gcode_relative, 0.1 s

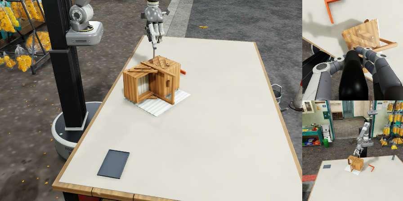R 507 -316 311, -1 -2 -100, 41 -91 1, 18, tips 0 -23 175, 30 16 178, 0 18 177, -30 95 176. Base. Camera 486 -1762 855, 1 84 -55, 100 -1 0

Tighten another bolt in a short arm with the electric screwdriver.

G91 G1 X-0.1 Y-0.1 Z-0.5 A0.0 B0.0 C0.0 S3.3
